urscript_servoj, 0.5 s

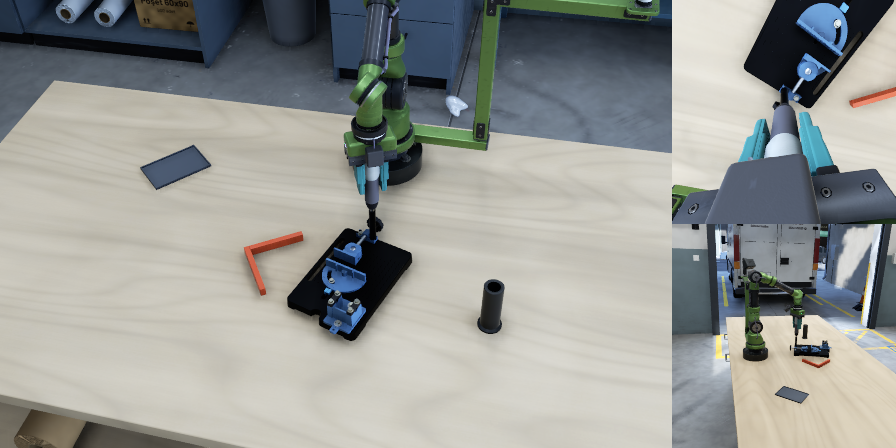R joints -2 -6 4 124 -18 70 -41, 289 33 189, 4 2 -100, 44 -90 0, 34. Camera 1487 334 1287, -68 -22 -70, -26 97 -5
servoj([-0.0272, -0.1038, 0.0694, 2.1606, -0.3102, 1.2299, -0.7138])
rq_move(162)

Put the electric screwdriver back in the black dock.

servoj([-0.0275, -0.1337, 0.0672, 2.1117, -0.3415, 1.3280, -0.7494])
rq_move(255)
